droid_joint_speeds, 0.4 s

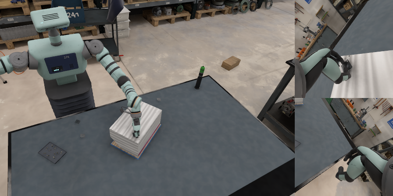R joints 57 89 -50 87 118 -60 6, 542 -440 272, -1 0 -100, 94 34 -1, 12, tips 15 22 91, 14 57 91, 5 37 62. L joints 51 30 -8 68 60 -87 25, 658 279 168, 0 0 -100, -98 19 0, 5, tips 15 -27 90, 15 -52 92, 6 -37 54. Torso joints 268. Base. Camera 1310 -12 1151, -64 34 -69, 43 90 5

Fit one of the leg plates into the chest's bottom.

[0.00, 0.00, 0.00, 0.01, 0.00, 0.00, 0.00, 0.85, 0.000, 0.000, 0.000, 0.000, 0.000, 0.000, 0.000, 0.000, 0.000, 0.17, -0.05, -0.02, -0.33, -0.08, 0.16, -0.08, 1.00, 0.000, 0.000, 0.000, 0.000, 0.000, 0.000, 0.000, 0.000, 0.000, 0.000, 0.000, 0.000, 0.000]
